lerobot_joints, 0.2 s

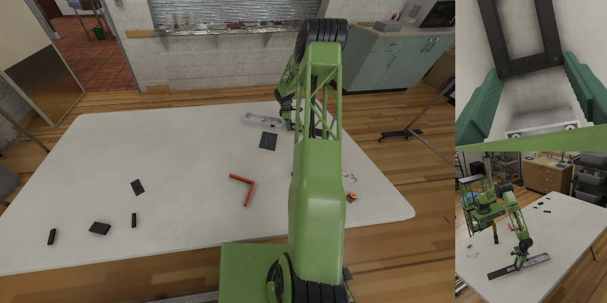R joints 6 54 90 -32 45 124, 925 -185 11, -9 -36 -93, -96 27 -1, 70. Torso joints 587. Base. Head 2 48. Camera 19 197 747, 67 2 -74, 3 -100 0
{"j1.pos": 6.2, "j2.pos": 53.7, "j3.pos": 90.0, "j4.pos": -31.9, "j5.pos": 44.7, "j6.pos": 123.8, "grip.pos": 67, "t1.pos": 586.9, "forward.pos": 0.0, "left.pos": 0.0, "turn_left.pos": 0.0, "pan.pos": 1.9, "tilt.pos": 47.9}

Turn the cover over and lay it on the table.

{"j1.pos": 6.2, "j2.pos": 53.7, "j3.pos": 90.0, "j4.pos": -31.9, "j5.pos": 44.7, "j6.pos": 123.8, "grip.pos": 82, "t1.pos": 586.8, "forward.pos": 0.0, "left.pos": 0.0, "turn_left.pos": 0.0, "pan.pos": 2.0, "tilt.pos": 47.9}
